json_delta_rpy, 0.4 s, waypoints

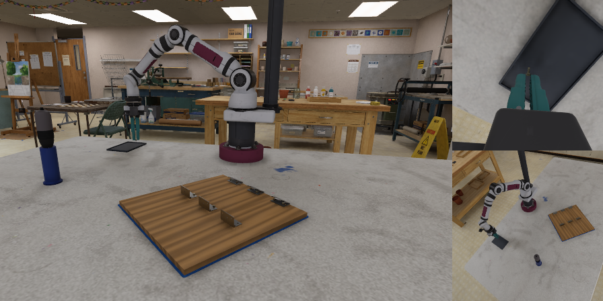R -56 -474 38, 5 3 -100, 46 -89 0, 5. Camera 1015 151 295, -95 -20 -26, -21 98 2

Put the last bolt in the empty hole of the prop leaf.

{"arm": {"position": {"x": 147.3, "y": 36.1, "z": 29.6}, "rotation": {"roll": -6.3, "pitch": 10.9, "yaw": 19.0}, "grip": 0.08}}
